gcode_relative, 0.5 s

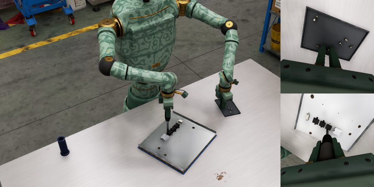R 530 -172 162, 0 1 -100, 86 -51 -1, 29. L 527 208 15, 0 0 -100, 98 -20 0, 12. Base. Camera 1606 -897 1380, -68 36 -64, 51 86 -5

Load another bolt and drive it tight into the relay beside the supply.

T1 G91 G1 X0.0 Y0.0 Z0.0 A0.0 B0.0 C0.0 S0.3
T2 G91 G1 X0.5 Y0.9 Z8.0 A0.0 B0.0 C0.0 S9.6
